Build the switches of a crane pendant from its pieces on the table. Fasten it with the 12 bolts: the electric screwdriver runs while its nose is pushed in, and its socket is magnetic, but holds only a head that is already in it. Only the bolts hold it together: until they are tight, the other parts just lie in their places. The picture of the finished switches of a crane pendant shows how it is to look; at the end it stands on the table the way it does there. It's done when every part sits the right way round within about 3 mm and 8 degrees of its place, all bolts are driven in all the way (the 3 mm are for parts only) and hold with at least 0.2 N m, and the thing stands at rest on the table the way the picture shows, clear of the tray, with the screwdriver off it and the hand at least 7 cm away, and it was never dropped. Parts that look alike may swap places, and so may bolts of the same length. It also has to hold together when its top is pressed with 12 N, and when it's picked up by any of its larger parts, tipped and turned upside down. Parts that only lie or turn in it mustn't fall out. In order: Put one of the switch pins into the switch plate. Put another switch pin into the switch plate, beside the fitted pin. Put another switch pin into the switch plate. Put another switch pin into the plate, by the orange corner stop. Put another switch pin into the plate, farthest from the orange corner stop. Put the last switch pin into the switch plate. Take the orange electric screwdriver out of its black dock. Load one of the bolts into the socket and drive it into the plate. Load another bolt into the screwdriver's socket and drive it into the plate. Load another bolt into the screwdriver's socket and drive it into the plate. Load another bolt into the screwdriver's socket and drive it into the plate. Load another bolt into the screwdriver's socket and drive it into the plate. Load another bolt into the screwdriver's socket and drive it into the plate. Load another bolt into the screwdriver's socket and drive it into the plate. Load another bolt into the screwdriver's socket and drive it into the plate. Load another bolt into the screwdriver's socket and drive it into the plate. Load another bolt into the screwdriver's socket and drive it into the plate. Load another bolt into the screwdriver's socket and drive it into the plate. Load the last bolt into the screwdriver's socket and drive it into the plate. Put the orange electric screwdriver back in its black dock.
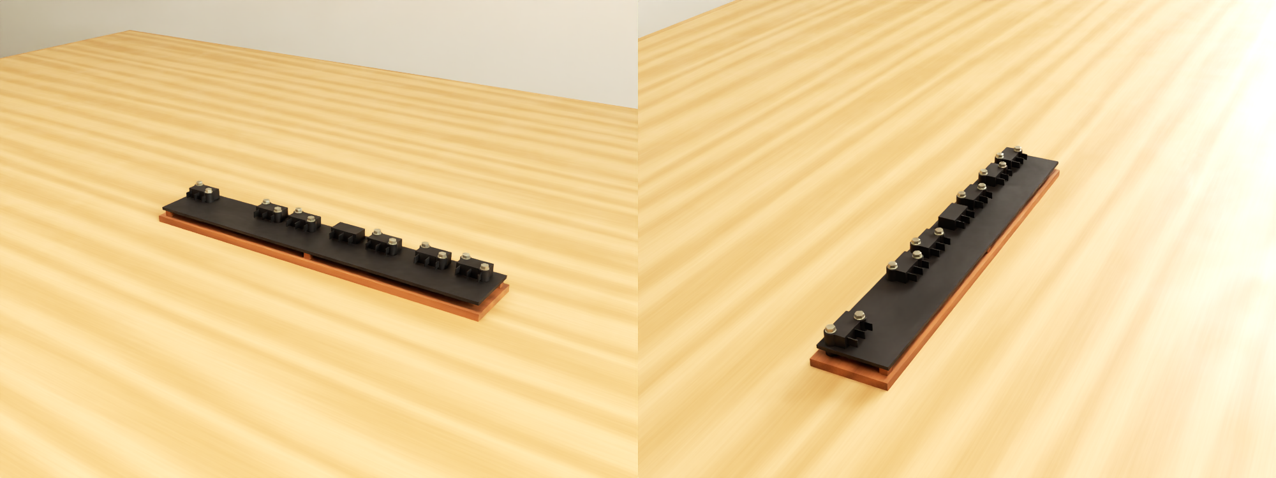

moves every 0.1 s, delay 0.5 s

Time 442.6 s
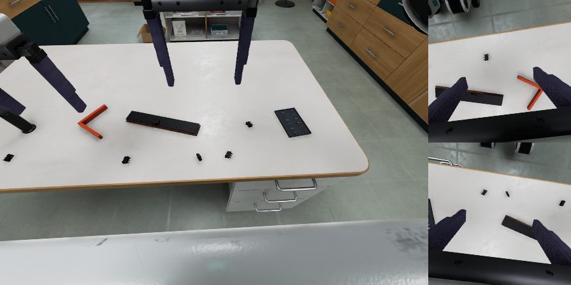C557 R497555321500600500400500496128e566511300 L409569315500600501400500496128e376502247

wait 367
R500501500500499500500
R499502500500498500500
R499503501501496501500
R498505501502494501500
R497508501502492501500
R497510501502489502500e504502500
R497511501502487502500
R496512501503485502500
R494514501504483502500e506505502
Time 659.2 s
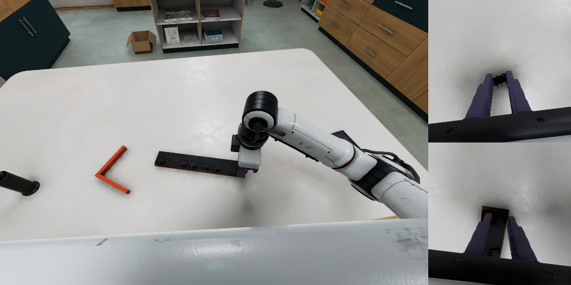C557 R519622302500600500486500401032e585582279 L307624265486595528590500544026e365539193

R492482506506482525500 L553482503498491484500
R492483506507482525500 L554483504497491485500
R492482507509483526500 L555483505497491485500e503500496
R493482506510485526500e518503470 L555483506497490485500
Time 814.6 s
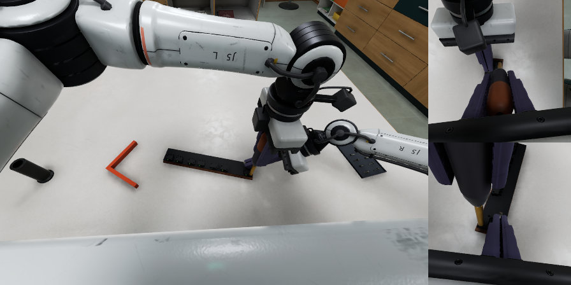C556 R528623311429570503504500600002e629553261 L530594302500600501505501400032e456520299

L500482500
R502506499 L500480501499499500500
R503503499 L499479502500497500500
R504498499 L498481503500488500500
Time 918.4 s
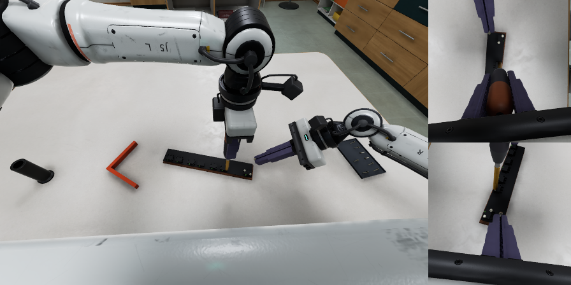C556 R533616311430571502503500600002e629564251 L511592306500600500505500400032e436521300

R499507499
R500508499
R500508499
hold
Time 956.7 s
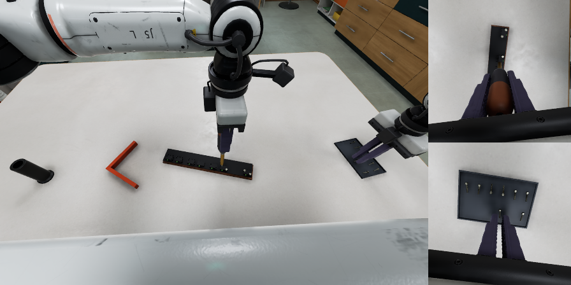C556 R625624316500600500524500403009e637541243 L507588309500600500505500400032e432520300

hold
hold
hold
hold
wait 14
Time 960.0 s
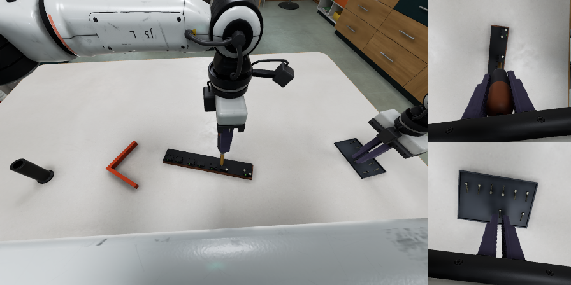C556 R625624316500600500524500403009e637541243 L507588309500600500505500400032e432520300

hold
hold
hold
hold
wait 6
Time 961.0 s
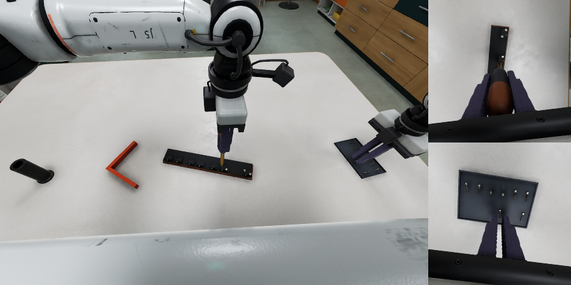C556 R625624316500600500524500403009e637541243 L507588309500600500505500400032e432520300

L500499501
L499500501
L499501501
L499501501
L500500501
L500500500
hold
L500500500
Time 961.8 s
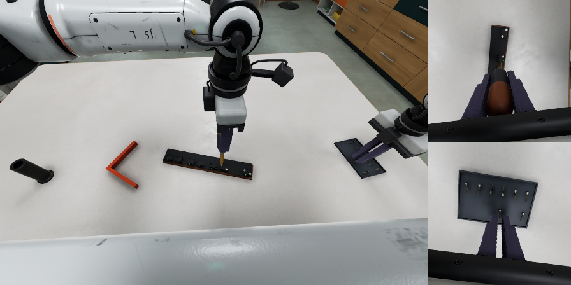C556 R625624316500600500524500403009e637541243 L506588309500600500505500400032e432520300

hold
hold
hold
hold
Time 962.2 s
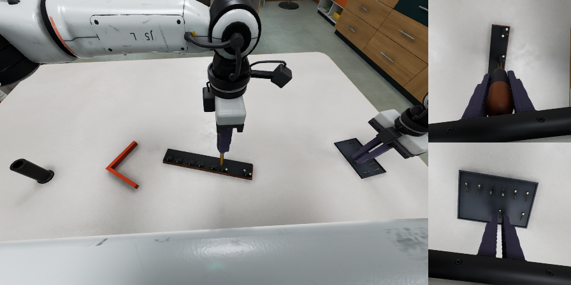C556 R625624316500600500524500403009e637541243 L506589309500600500505500400032e432521300

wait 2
L501500500
hold
L500500499
hold
L500500500
L500500500
L500501500
hold
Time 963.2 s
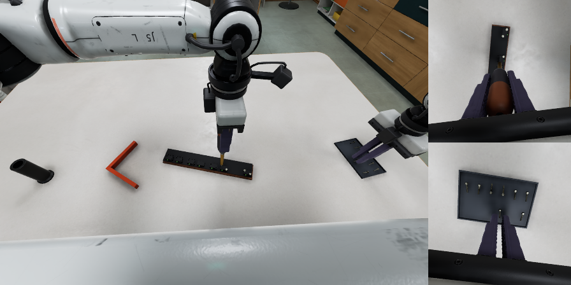C556 R625624316500600500524500403009e637541243 L507589309500600499505499400032e432521300

hold
hold
hold
hold
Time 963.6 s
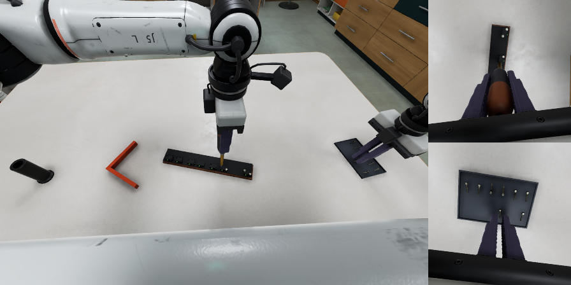C556 R625624316500600500524500403009e637542243 L506590309500600500505500400032e432521300

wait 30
R500501500
R500503500
R500505500
R500507501500501500500
R500506501
R501505500
R501504500
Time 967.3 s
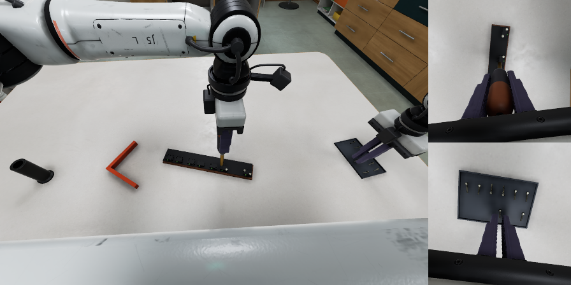C556 R625624316500600500524500403009e637542243 L506590309500600500505500400032e432521300

R500505500
R500504500
R500502500
R500502500500500500491
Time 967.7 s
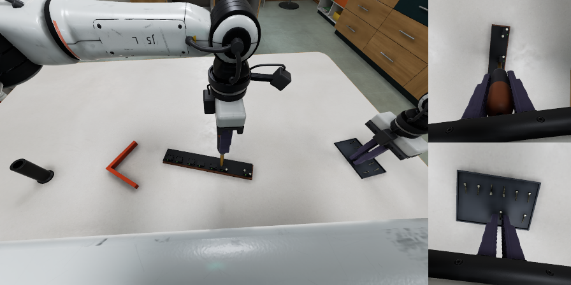C556 R625627316500600500523500403009e637543244 L506590309500600500505500400032e432521300

hold
hold
hold
hold
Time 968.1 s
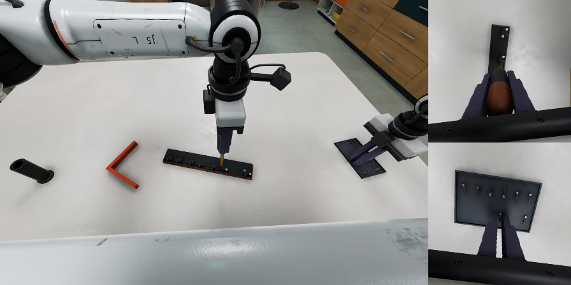C556 R625628316500600500523500403009e637544244 L506590309500600500505500400032e432521300

hold
L500499500
hold
hold
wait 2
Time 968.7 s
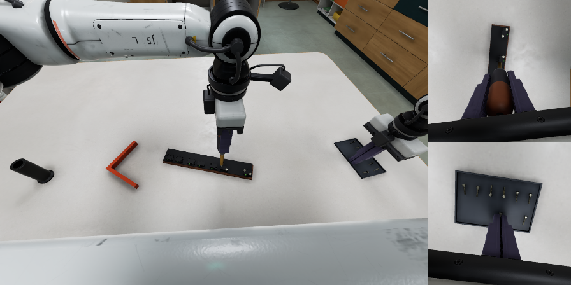C556 R625628316500600500523500403001e637544244 L507590309500600500505500400032e432522300

hold
hold
hold
hold
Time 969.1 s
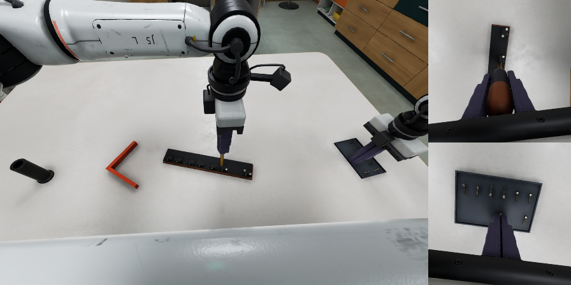C556 R625628316500600500523500403001e637544244 L506590309500600500505500400032e432522300

hold
R500501499
R500498499
R500494499
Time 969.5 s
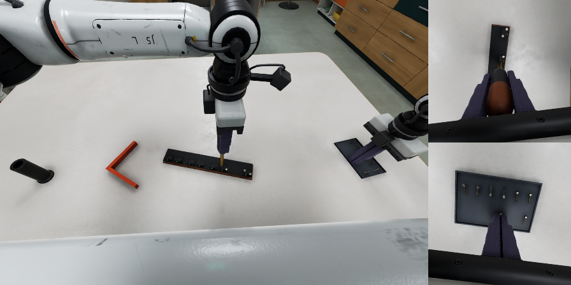C556 R625628316500600500523500403002e637544244 L506590309500600500505500400032e432521300

R499487500500499500500
R495484500500495501500
R485488500500487503500
R473493499501477506500
R461495498503467510500
R454495497505460512500
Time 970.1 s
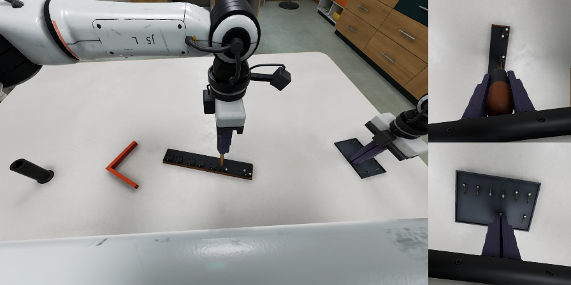C556 R625627316500600500523500403002e637543244 L506590309500600500505500400032e432521300

R451495497507457512500
R449495498509456512500
R448496498510457512500
R449496497512458512500
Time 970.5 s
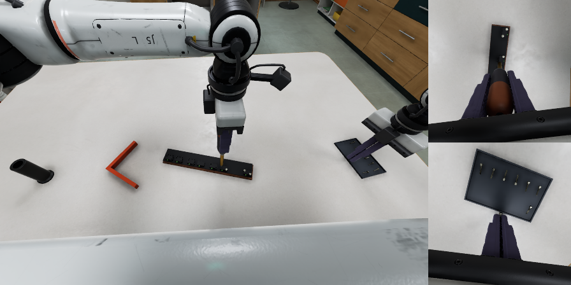C556 R616622316493600500548503413002e637542244 L506590309500600500505500400032e432521300

R449496496515458512500
R449496496517458512500
R449496497519459512500
R449496498521461512500
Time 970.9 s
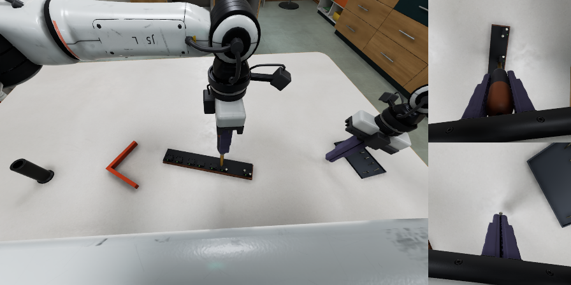C556 R595620315475597501589523461002e637543244 L506590309500600500505500400032e432521300

R449495498523462512500
R449495498524463511500
R449494498526464511500e491519509
R452495498526466511500
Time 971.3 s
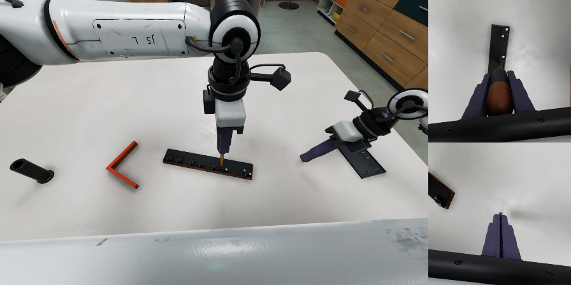C556 R575618314460592501590539520002e636548246 L506590309500600500505500400032e432521300

R456497498525470510500
R462503498521477508500
R472509498513487505500
R482513499506494502500
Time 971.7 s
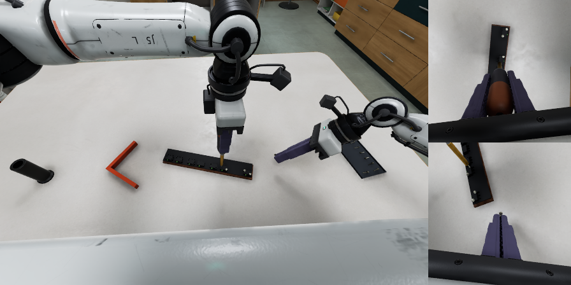C556 R549616313442581502547532582002e632556249 L506590309500600500505500400032e432521300

R487515500
R491515500
R494512500
R496509500
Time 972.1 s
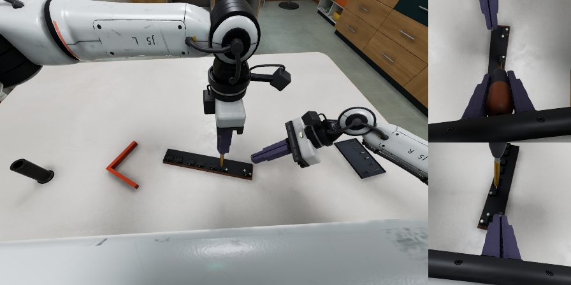C556 R531616312430572502507503600002e627566253 L506590309500600500505500400032e432522300

R498507500
R499507500
R500508499
R500508499500500499500
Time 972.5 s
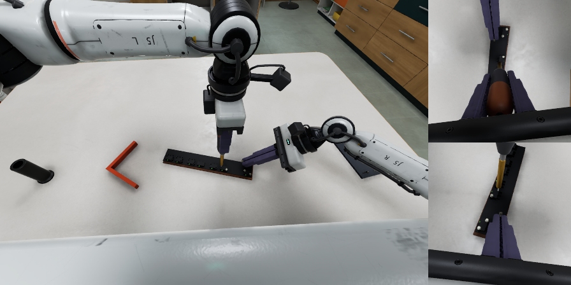C556 R525623312429571502504500600002e624571254 L506590309500600500505500400032e432522300

hold
hold
hold
hold
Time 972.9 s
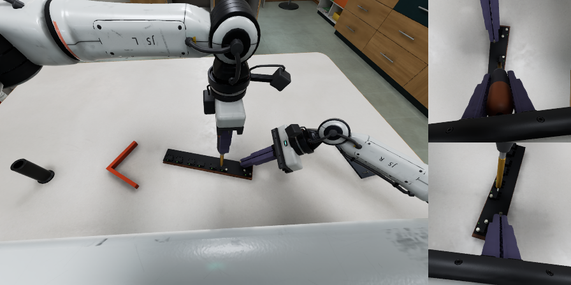C556 R524624312429570503504500600002e623573255 L506590310500600500505500400032e432522300

hold
L500501500
L500504500
L500505501
L500505501
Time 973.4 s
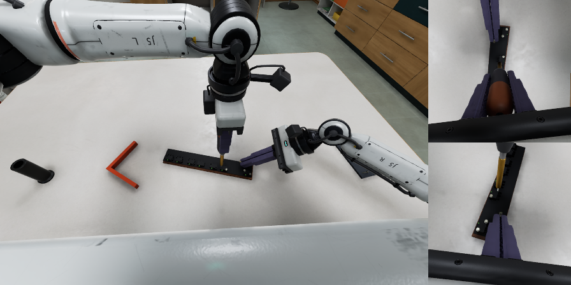C556 R524624312429570503504500600002e623573254 L506590309500600500505500400032e432522300

L500504500
hold
hold
hold
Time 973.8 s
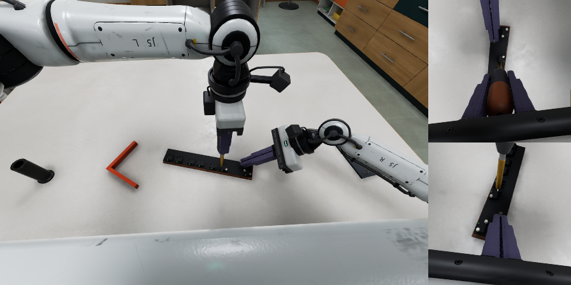C556 R524624312429570503504500600002e623573254 L506591309500600500505500400032e432522300

hold
L500504501
hold
L500504500
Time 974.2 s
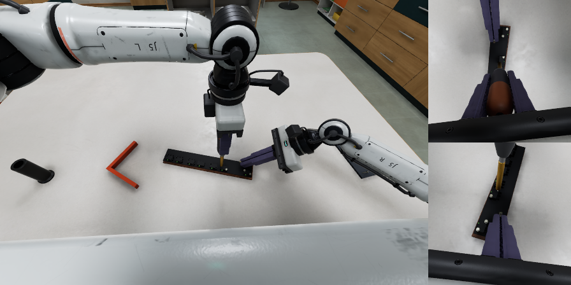C556 R524624312429570503504500600002e623573254 L506592310500600500505500400032e432523301

L500505500
hold
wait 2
L500505500
hold
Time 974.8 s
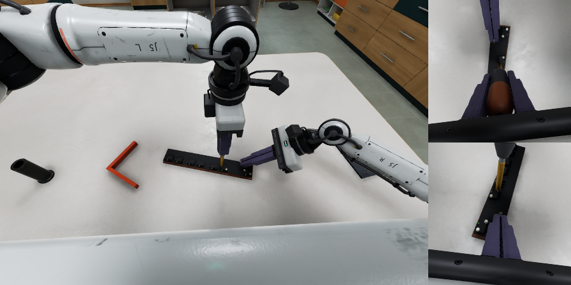C556 R524624312429570503504499600002e623573254 L507593310500600500505500400032e432523301

hold
hold
L500505501
hold
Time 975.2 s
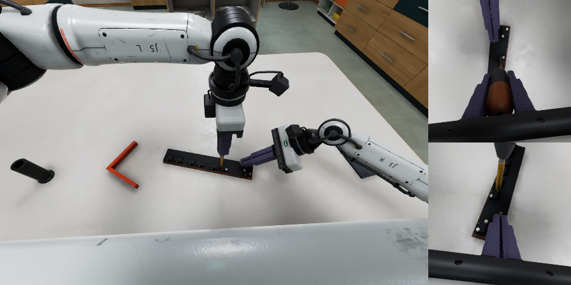C556 R524624312429570503504499600002e623573254 L506593310500600500505500400032e432523301

hold
hold
L500505500
hold
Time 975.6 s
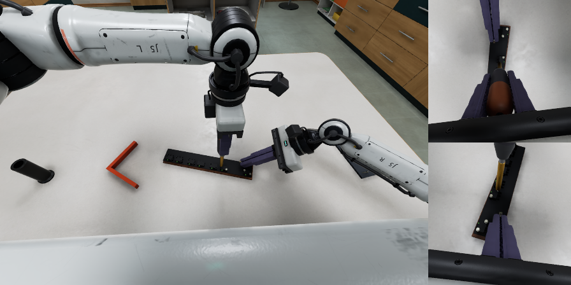C556 R524624312429570503504499600002e623573254 L507593310500600500505500400032e432523301

hold
L500505501
hold
hold
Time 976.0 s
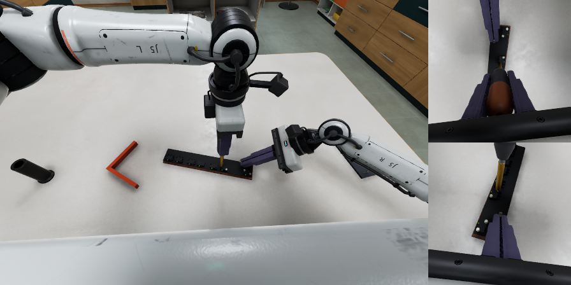C556 R524624312429570503504499600002e623573254 L506593310500600500505500400032e432523301

hold
hold
L500505500
hold
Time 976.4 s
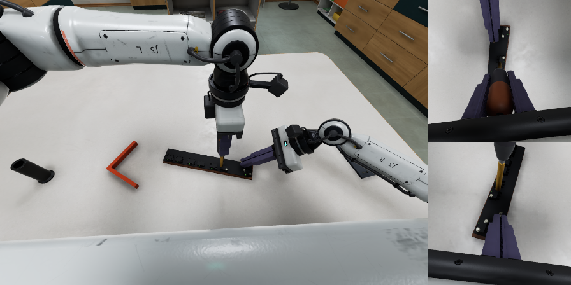C556 R524624312429570503504499600002e623573254 L506593310500600500505500400032e432523301

hold
L500505501
hold
hold
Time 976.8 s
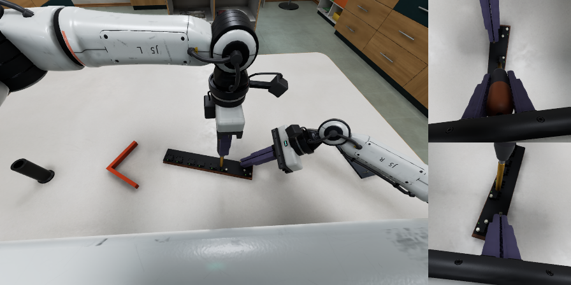C556 R524624312429570503504499600002e623573254 L506594310500600500505500400032e432523301

hold
L500505500
hold
hold
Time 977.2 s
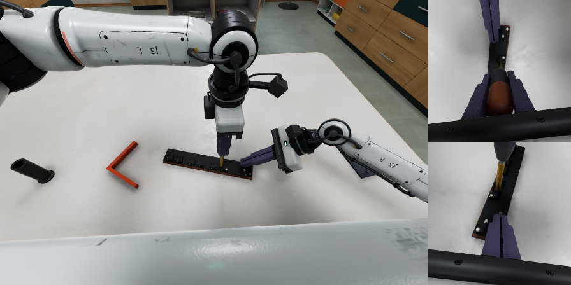C556 R524624312429570503504499600002e623573254 L506594310500600500505500400032e432523301

L500505501
hold
hold
L500505500
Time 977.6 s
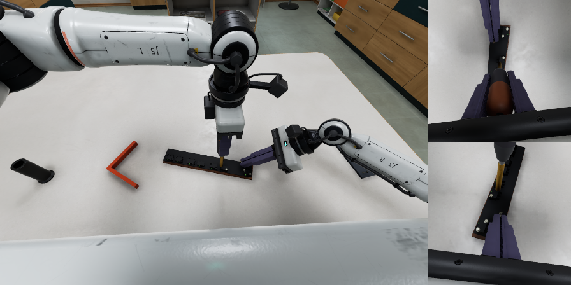C556 R524624312429570503504499600002e623573254 L506594310500600500505500400032e432523301

hold
hold
L500505501
L500506501
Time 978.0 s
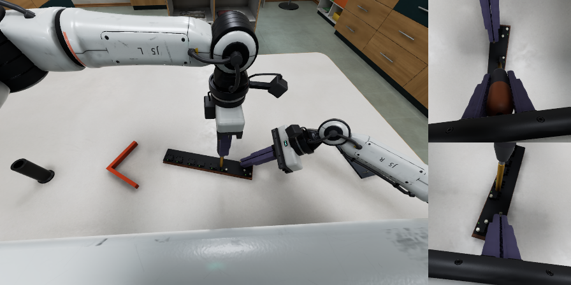C556 R524624312429570503504499600002e623573254 L506594310500600500505500400032e432524301

hold
hold
hold
hold
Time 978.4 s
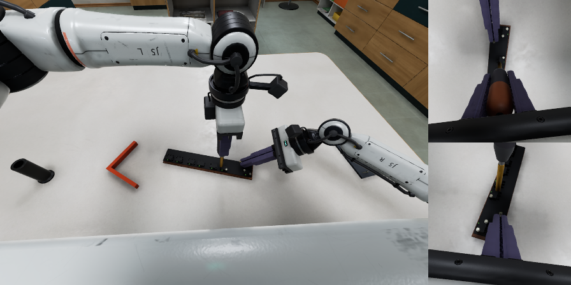C556 R524624312429570503504499600002e623573254 L506594310500600500505500400032e432524301

hold
hold
L500506500
hold
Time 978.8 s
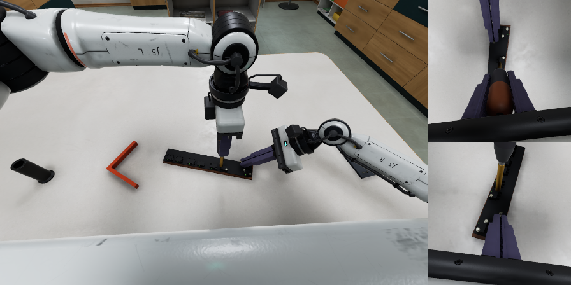C556 R524624312429570503504499600002e623573254 L506594310499600500505500400032e432524301

hold
hold
hold
hold
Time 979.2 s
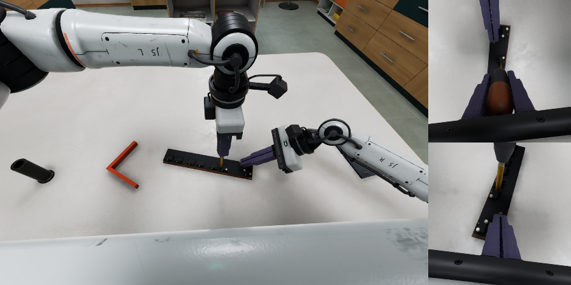C556 R524624312429570503504499600002e623573254 L506594310500600500505500400032e432524301

L500506501
hold
hold
hold
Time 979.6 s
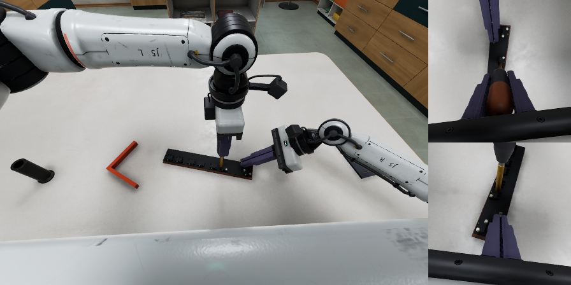C556 R524624312429570503504499600002e623573254 L506595310500600500505500400032e432524301

hold
hold
hold
hold
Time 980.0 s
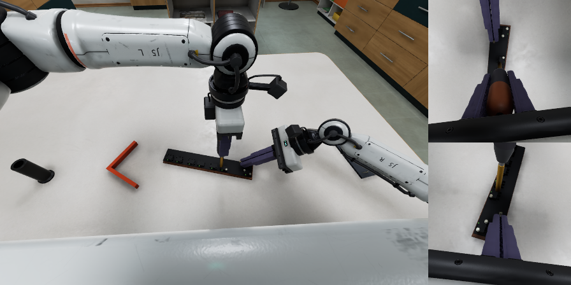C556 R524624312429570503504499600002e623573255 L506595310500600500506500400032e432524301

hold
hold
hold
hold
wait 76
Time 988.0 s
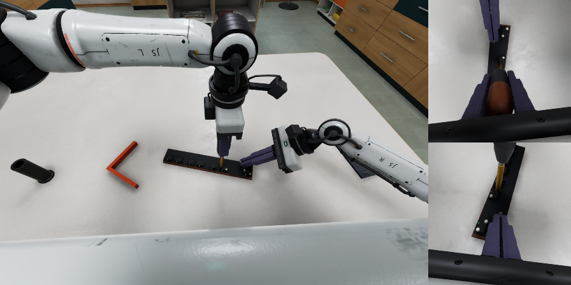C556 R524624312429570503504499600002e623573255 L506595310499600500505500400032e432524301

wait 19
L500505500
L500503500
L500499500
L501494501
L501490500
L501485500
R501507499 L500482500
R501505499 L500480500500498500500
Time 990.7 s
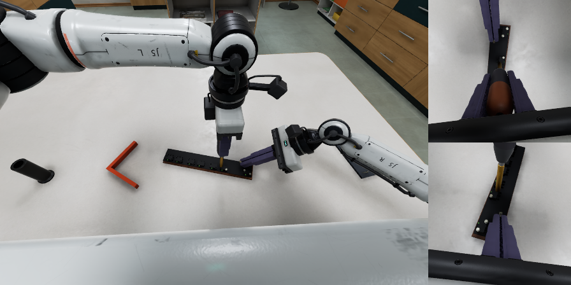C556 R524624312429570503504499600002e623573254 L506594310499600500505500400032e432524301

R503500498 L499481501500490500500
R504495498 L497484500500480501500
R502489499500500502500 L496485499500466500500
R498486499500500506500 L495485499500455500500
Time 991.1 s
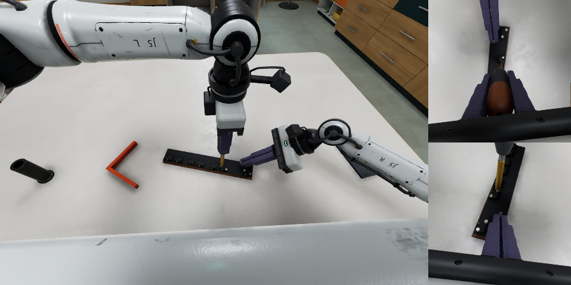C556 R524623312429570503504500600002e623573254 L507590309500600500505500400032e432522300

R489488498500500513500 L494485499500450500500
R481490497501500519500 L494486499500448500500
R476490496501500524500 L494487499500451500500
R474490494501500526500 L495489499500457501500
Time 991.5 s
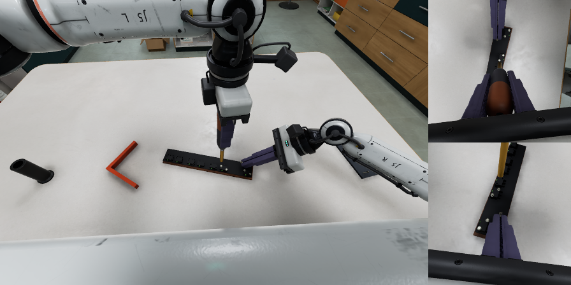C556 R525623311429571503504500600002e624572254 L506583309500600500516500401032e432517299

R474490495501500526500 L496492499500470501500
R476490496501501524500 L498496500500483500500
R480492497501501518500 L499499500500493500500
R484494499501500512500 L499499500500498500500
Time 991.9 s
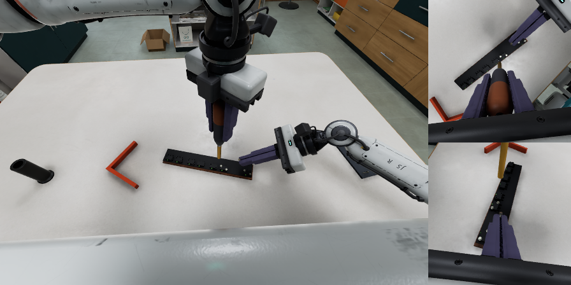C556 R521617310418557503504500600002e624573250 L504576308500600500581499442032e429511298

R486495500500499506500 L500499500
R487497500
R490498500
R494498500
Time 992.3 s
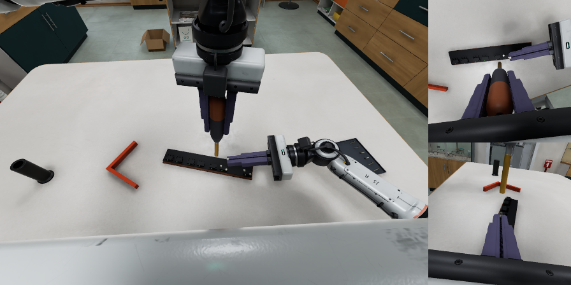C556 R510613308402522503504501600002e615586243 L502573308500600500599500486032e428508296

R497499500
hold
hold
hold
